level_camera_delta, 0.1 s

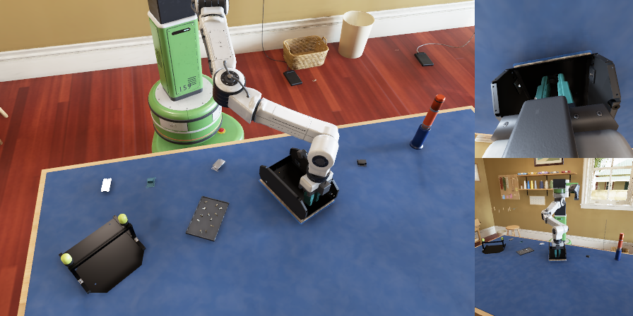R 241 1026 721, 0 100 0, -80 0 -59, 19. Base. Camera 1819, 0 75 66, 100 0 0

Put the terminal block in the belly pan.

R499502500500500500481 B500500500
